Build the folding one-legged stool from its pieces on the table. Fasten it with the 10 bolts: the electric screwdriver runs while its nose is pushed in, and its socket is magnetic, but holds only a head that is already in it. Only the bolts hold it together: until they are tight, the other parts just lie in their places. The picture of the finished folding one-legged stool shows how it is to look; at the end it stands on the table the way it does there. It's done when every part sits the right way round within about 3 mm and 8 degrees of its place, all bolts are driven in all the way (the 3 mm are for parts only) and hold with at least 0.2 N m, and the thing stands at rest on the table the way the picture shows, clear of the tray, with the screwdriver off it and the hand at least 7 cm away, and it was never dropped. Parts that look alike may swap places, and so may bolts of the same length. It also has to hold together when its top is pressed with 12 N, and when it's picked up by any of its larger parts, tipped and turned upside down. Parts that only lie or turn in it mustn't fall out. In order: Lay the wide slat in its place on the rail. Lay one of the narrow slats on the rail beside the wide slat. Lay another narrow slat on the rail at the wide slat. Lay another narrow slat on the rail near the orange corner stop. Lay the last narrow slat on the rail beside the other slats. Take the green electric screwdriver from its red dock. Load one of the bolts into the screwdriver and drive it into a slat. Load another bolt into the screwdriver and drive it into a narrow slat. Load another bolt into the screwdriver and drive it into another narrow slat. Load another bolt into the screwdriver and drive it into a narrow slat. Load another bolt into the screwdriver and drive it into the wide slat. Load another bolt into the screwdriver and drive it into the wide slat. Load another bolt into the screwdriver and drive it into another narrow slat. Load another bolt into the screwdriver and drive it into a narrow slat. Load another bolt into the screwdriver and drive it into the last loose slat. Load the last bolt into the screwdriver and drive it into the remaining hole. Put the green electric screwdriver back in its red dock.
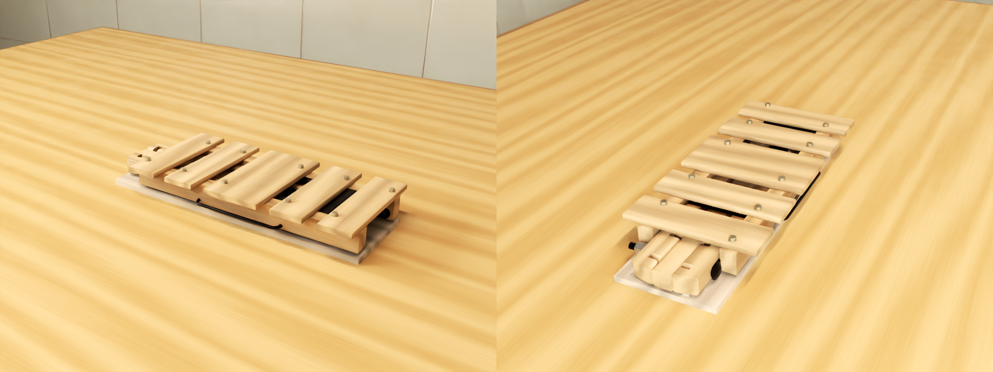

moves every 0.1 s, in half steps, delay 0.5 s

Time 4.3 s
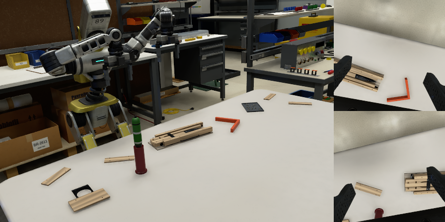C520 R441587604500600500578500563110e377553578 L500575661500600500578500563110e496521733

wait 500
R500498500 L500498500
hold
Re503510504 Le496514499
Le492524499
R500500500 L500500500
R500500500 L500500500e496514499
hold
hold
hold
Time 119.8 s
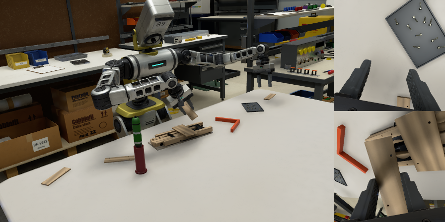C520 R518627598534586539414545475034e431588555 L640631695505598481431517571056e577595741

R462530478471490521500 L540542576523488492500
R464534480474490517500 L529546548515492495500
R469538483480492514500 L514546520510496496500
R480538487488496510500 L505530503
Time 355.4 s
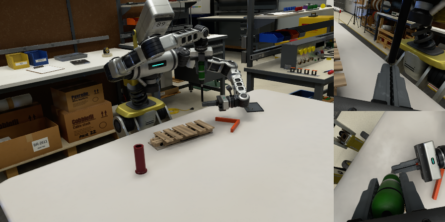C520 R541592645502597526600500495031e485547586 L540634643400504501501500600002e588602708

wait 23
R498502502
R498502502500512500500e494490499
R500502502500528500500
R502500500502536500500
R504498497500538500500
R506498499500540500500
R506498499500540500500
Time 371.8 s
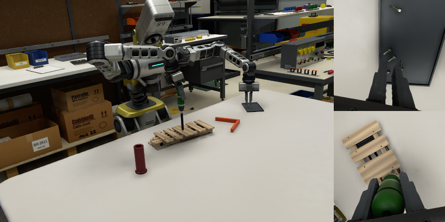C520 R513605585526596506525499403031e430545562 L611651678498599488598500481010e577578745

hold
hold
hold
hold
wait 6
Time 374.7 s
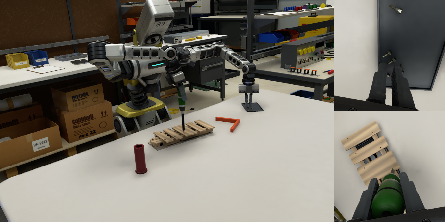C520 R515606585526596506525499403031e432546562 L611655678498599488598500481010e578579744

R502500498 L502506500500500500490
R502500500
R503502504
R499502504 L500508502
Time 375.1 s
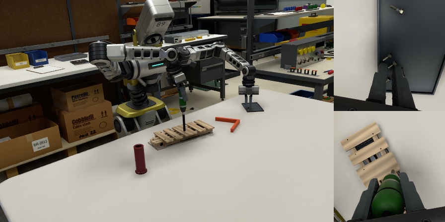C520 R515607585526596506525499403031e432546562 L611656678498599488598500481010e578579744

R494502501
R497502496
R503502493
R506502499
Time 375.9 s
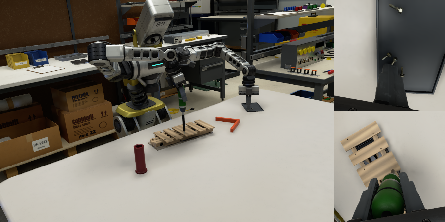C520 R515607585526596506525500403031e432546561 L611656678498599488598500481000e578579744

hold
hold
hold
hold
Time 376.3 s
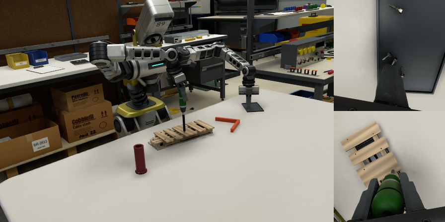C520 R515607585526597505525499403031e433546562 L611656678498599488598500481000e578579744

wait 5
L500506502500500502514
hold
L500508502
hold
L498496502
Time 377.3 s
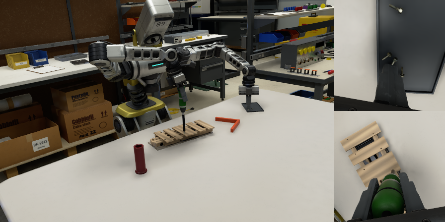C520 R515607585526596506525499403031e432546562 L611656678498599488598500481000e578579744

R504502501 L498478502
R505500503 L498460502
R505502503e505494503 L500456500
L500468498
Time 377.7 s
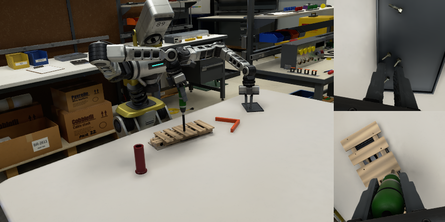C520 R515607585526596506525499403031e432546562 L611656678498599488598500481014e578579744

R498496502 L502484500
R496496501
R497498494 L500500500
R499500494
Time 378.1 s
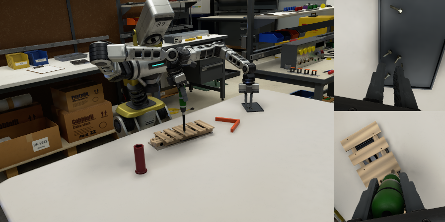C520 R516607585525597506525499403031e433546562 L611651678497599488598500481014e577578745

R500502498
R500502502
hold
hold
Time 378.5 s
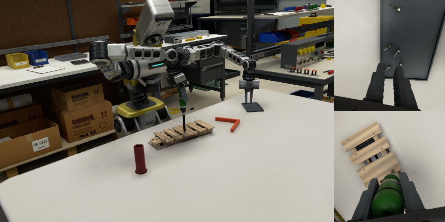C520 R515607585526596506525499403031e432545562 L611648678497599488598500481014e577578745

hold
hold
hold
hold
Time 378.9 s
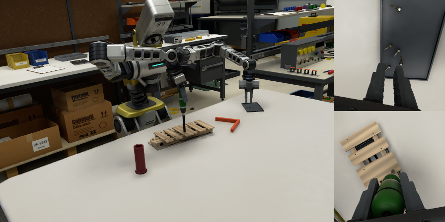C520 R516608585526596506525499403031e433546562 L611648678497599488598500481014e577578745

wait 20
R500502500 L500490500
R500508500 L498472500502502500500
R500512500 L498466498508506497500
R500512502 L497476492517512493500
R500516500 L496492487525516490500
R500514500 L497502484529518489500
R500512500 L498506486529518489500
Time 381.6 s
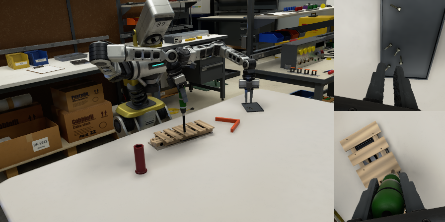C520 R516609585526596506525500403031e433546562 L611644678498599489598500480014e577577746

L497508484529518489500e526516453
R500512498 L498508486529518489500
L498510486529518489500
L498514488527518491500
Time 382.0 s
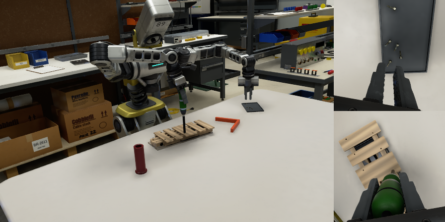C520 R515610585526596506525499403031e433546561 L610642676505600507595498469014e581581740

L498516486525516492500e518516454
L498522490521514492500
L501530494513508494500
R500512500 L500528498
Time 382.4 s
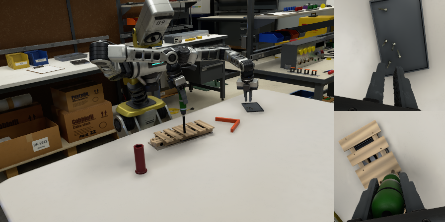C520 R515610585526596506525499403031e433546561 L609644673515595526590498456014e586585730

L500516500
hold
hold
hold
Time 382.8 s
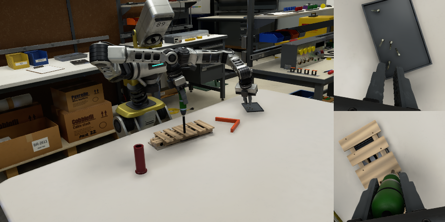C520 R515610585526596506525500403031e433547561 L609649671521591536586500449014e588588722

hold
R500512500
hold
hold
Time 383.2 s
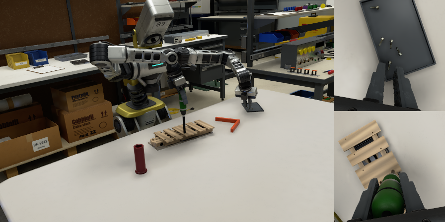C520 R516610585526596506525499403031e433547561 L609651671522591536586500449014e588589722

hold
R500512500
hold
hold
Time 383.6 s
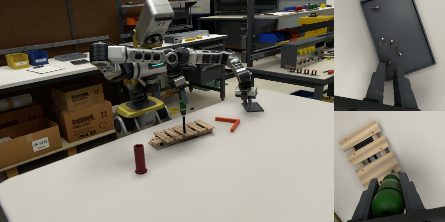C520 R516610585526596506525499403031e433547561 L609651671522591536586500449014e588589722

hold
hold
hold
hold
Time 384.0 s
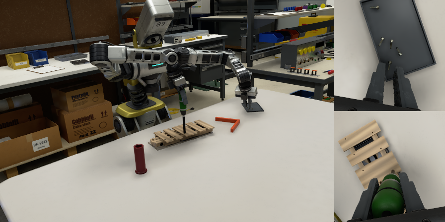C520 R516611585526596506525499403031e433547561 L609651671522591536586500449014e588589722

hold
hold
R500512498
hold
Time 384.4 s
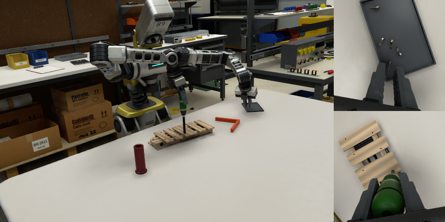C520 R516611585526596506525499403031e433547561 L609651671522591536586500449014e588589722

hold
hold
R500512500
hold
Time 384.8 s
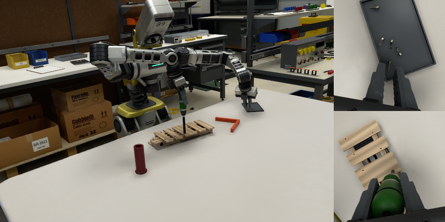C520 R516611585526596506525499403031e433547561 L609651671522591536586500449014e588589722

hold
hold
hold
hold
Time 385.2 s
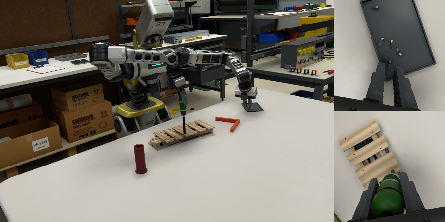C520 R516611585526596506525499403031e433547561 L609651671522591536586500449014e588589722

hold
hold
hold
hold
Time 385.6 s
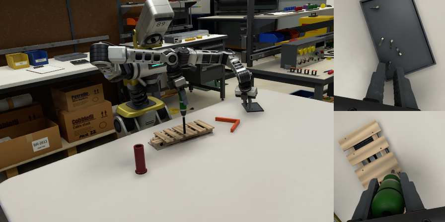C520 R516611585526596506525499403031e433547561 L609651671522591536586500449014e588589722

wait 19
R500510500
R500502500 L505504507
R500492500 L509508515
R500492500500496500500 L509510519
R500490500500492500500 L509512517
R500472500 L508512513
R500460498 L506512509
R500466498 L503512504
R500482498500504500500 L500512502
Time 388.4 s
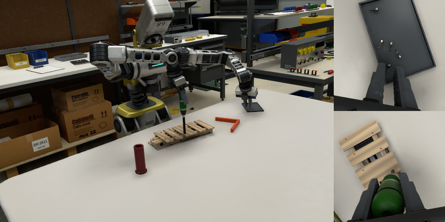C520 R516610585526596506525499403031e433547561 L610652673522591536586500449014e588588724

R500502500500506500500 L500512500
R500514500500506500500 L500510500
hold
L500508500
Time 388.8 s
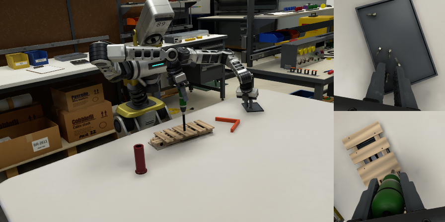C520 R516604585525596507528499404031e432545562 L612654676522591536586500449014e587589725

hold
L500508500500500500486
hold
R502500500
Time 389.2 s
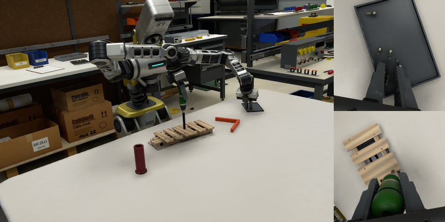C520 R515605585526596506525499403031e432545562 L612655676522590537586500449014e587589725

hold
hold
hold
hold
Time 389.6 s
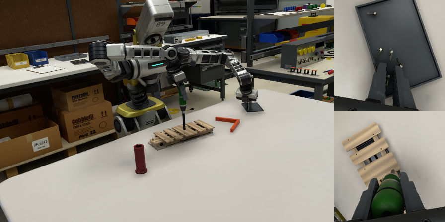C520 R515605585526596506525499403031e432546562 L611656676522590537586500449000e587589724

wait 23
L502502500498500500514
hold
hold
hold
L498498500
L498482502496498503500
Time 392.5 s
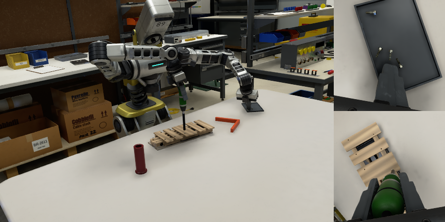C520 R515605585526596506525499403031e432546562 L611656676522590537586500449000e587589725

L499466504490494504500
L501466504481490505500
L503480504473484509500
L503488506469482511500
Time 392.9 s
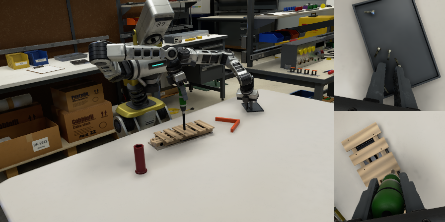C520 R516605585526596506525499403031e432546562 L612656676522591536586500449014e587589725

L503492506467482510500
L501494506467482510500
L501492504467480510497
L503492504469480511507
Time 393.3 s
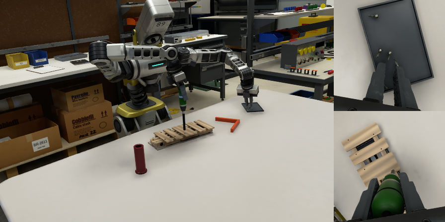C520 R516605585526596506525499403031e432546562 L612650676514596523590497457014e585585731

L503492506469482511500
L503492506467482510500
L501492506467482510500
L501496504469482509500
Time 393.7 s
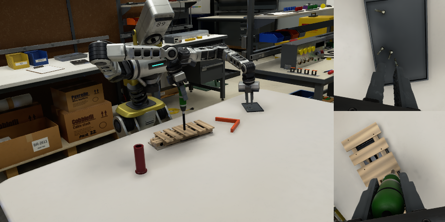C520 R516605585526596506525499403031e432546562 L612649677506600503595495469011e580581740

L503502504473484509500
L502518502481490507500
L502528502490494504500
L500522500
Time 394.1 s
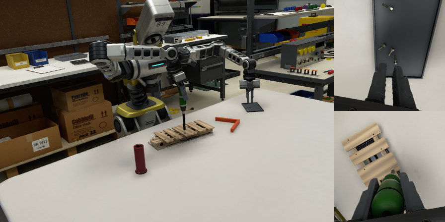C520 R516605585526596506525499403031e432546562 L613647678499597478599498485011e575576748

L500508500
hold
hold
hold
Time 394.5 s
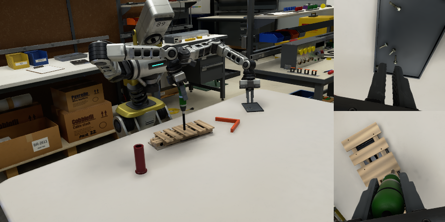C520 R516605585526596506525499403031e432546562 L614651679497594466600500493011e572575750

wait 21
L498504500498500500500
L498514498
L498522498
L498522498
L498516500
L500512502
